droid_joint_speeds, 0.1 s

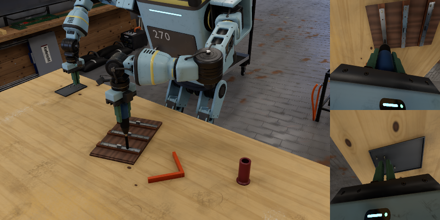R joints 47 98 -77 109 -101 43 -73, 241 -554 34, 0 0 -100, 100 -1 0, 8. L joints 95 23 -85 89 78 -90 -24, 502 85 169, -1 0 -100, -100 0 1, 35. Torso joints 473. Base. Camera 1262 930 836, -66 -56 -50, -63 78 -3

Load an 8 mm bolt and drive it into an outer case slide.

[0.00, 0.01, 0.00, 0.01, 0.00, -0.01, 0.00, 0.92, -0.01, 0.04, 0.00, 0.13, -0.01, -0.02, 0.09, 1.00, 0.000, 0.000, 0.000, 0.00]
